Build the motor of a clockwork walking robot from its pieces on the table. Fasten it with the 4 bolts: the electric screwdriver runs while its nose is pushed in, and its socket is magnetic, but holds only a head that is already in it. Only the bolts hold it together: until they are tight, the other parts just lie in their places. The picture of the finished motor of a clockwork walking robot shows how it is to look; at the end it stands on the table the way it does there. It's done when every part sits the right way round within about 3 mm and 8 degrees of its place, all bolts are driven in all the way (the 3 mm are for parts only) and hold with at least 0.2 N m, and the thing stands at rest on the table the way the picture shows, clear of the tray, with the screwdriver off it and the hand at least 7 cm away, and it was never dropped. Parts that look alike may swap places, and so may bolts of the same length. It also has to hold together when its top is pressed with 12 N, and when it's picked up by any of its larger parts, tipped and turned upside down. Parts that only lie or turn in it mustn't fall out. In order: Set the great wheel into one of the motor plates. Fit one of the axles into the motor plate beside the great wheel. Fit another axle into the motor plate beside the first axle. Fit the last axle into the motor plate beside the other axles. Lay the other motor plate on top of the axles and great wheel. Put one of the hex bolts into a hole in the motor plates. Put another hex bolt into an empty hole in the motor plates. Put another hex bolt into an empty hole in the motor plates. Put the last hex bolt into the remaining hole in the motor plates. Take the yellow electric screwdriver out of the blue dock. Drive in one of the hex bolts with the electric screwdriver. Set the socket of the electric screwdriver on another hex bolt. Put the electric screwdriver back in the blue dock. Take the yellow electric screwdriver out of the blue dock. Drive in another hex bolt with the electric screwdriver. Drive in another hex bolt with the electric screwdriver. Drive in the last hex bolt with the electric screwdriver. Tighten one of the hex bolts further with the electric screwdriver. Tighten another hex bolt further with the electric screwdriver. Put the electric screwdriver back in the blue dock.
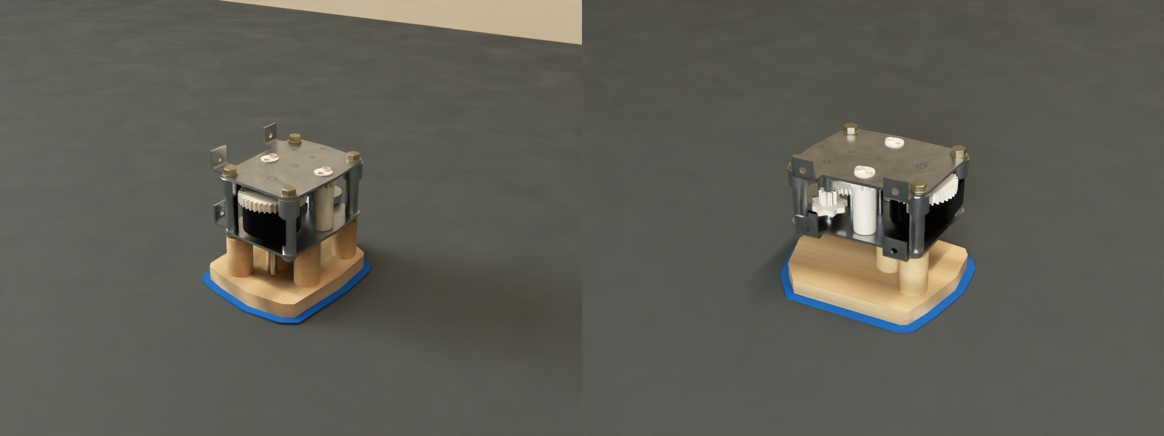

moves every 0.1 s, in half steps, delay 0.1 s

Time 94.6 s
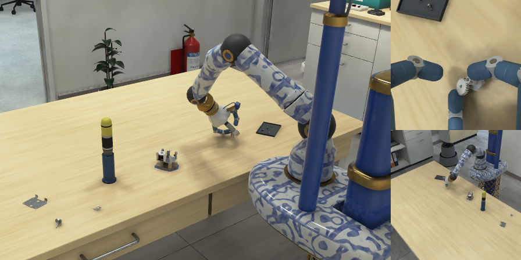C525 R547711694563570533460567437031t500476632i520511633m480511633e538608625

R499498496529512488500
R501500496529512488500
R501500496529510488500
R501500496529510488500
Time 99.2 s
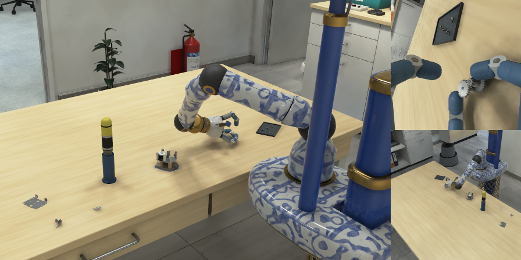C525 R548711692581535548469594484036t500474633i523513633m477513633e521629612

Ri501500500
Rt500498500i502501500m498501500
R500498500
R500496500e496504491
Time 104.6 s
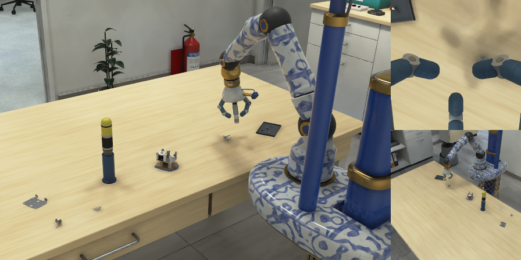C525 R548697692513599507414515451041t500472633i525514633m475514633e566587628

R502498500487502520500
R502500500
R500500500497500503500
R500500500
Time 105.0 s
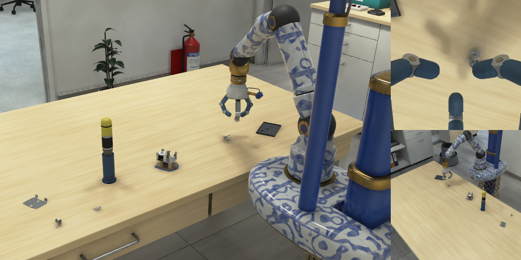C525 R548697692501600500413500451041t500472633i525514633m475514633e573586632

hold
hold
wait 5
R500500500500504500500
R500502498500512500500
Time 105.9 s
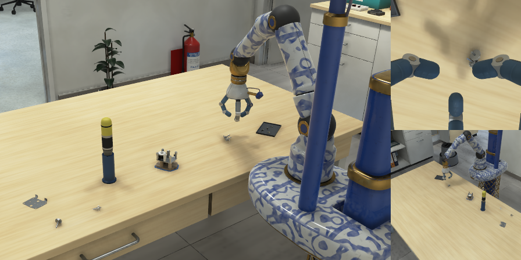C525 R548697692500600499413500451041t500472633i525514633m475514633e574586632

R499502494500526500500
R500504492500542500500
R498506489500554500500t500495501i504502501m496502501
R499506487500564500500
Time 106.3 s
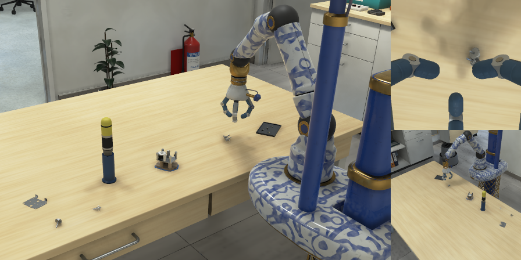C525 R548697691500600500404500473041t500472633i525514633m475514633e573586631

R497506485500568500500
R497508485500568500500t500499501e477500483
R499508485500568500500t500497504i503502504m497502504
R497506485500568498500
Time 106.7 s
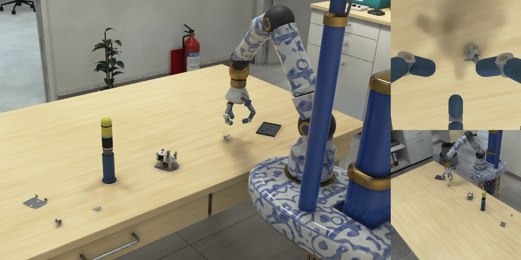C525 R547699688500600500403500524050t500467634i528516634m472516634e569586628

R497506487500568500500
R497508487500568500500t500500499i500500499m501500499
R499508485500568500500t500497503i503502504m497502504
R499506485500568500500i503502504
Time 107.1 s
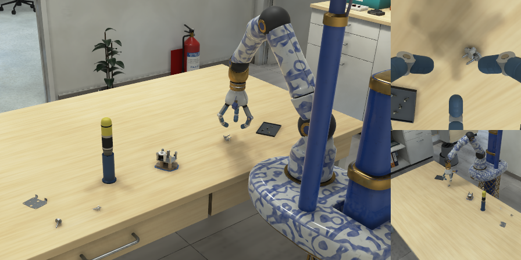C525 R546701685500600500427500568055t500465637i531518637m470518637e565586626

R499506485500570500500t500497504
R499508487500568500500t500500501i499499499m501499499
R497508487500568500500t500498504i503501504m498501504
R497508485500570500500
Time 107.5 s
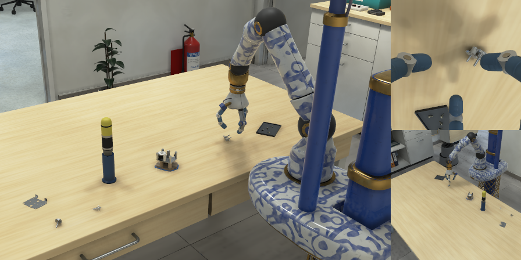C525 R546702682500600500471500596061t500462641i533519640m467519640e562587623

R499508485500568500500
R499508487500568500500t500499500i499500499m500500499e475508484
R499508487500568500500t500496502i502502502m497502502
R497508485500568500500
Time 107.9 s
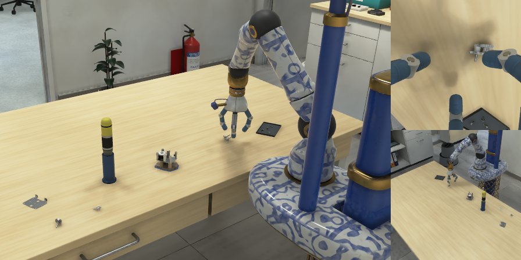C525 R546704679500600500522500598066t500459644i536520644m464521644e557588620

R499510485500564500500
R501510488500558500500t500499501
R500510492500544500500
R499512496500524500500
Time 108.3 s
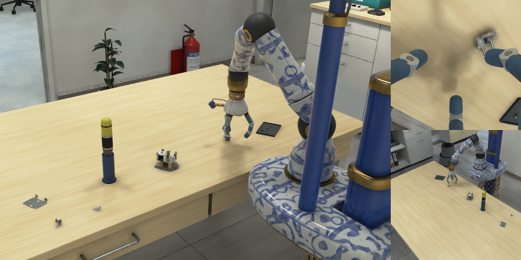C525 R545706677500600500563500577074t500455646i539523646m461523646e553589617

R500510498500510500500
hold
hold
hold
hold
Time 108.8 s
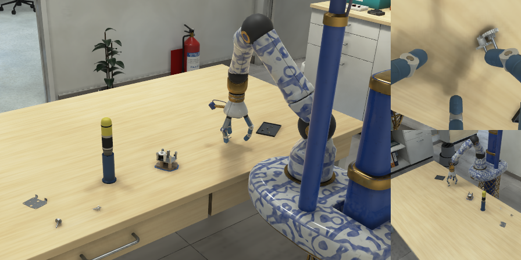C525 R545708676500600500569500572074t500455646i539523646m461523646e551590617

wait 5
R500502500
R500510500
R502514500
R503516503
R503512505
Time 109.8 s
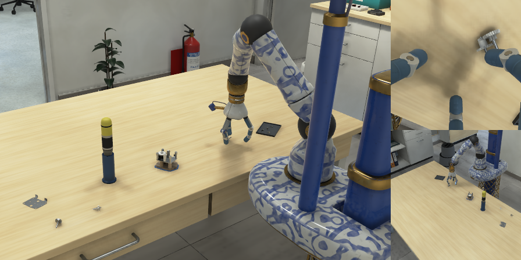C525 R546710676500600500569500573074t500455646i539523646m461523646e551591618

R505508507
R506504510
R506502511
R504504511
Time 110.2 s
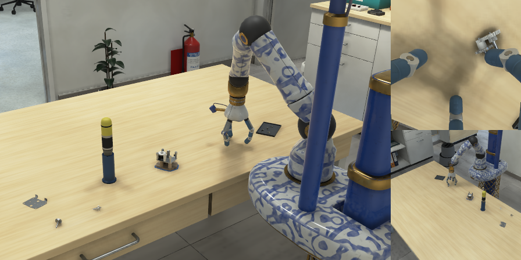C525 R547712678500600500569500573074t500455646i539523646m461523646e550592620

R502504509
R503502505
hold
hold
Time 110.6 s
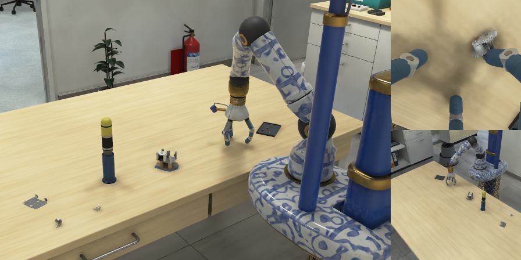C525 R547712680500600500569500573074t500455646i539523646m461523646e550593621

R500500500
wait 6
R502502502
R503504505
R503506505
R503506505
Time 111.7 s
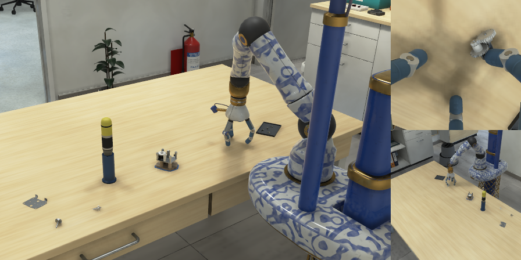C525 R548713680500600500569500573074t500455646i539523646m461523646e550594622

R503504505
hold
hold
hold
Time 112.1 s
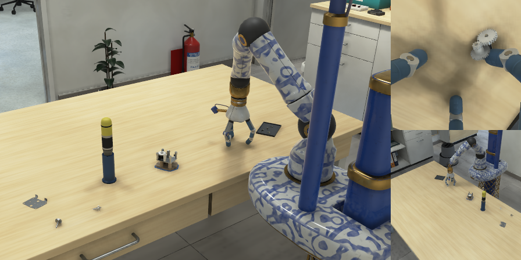C525 R548714681500600500569500573074t500455646i539523646m461523646e550594623

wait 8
R500498500
R500496500
hold
R500496500
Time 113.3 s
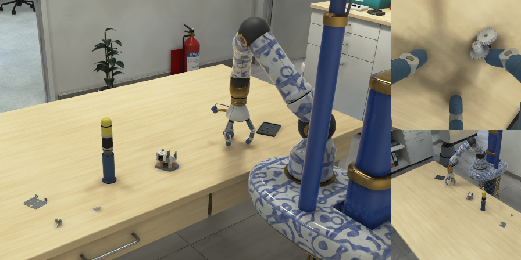C525 R548714681500600500569500573074t500455646i539523646m461523646e550594623

R500492500
R500488500
R500486498
R500488498
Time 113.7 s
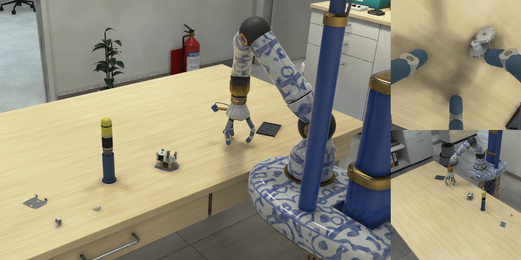C525 R548712681500600500569500573074t500455646i539523646m461523646e551593622

R500494500
hold
hold
R500500500
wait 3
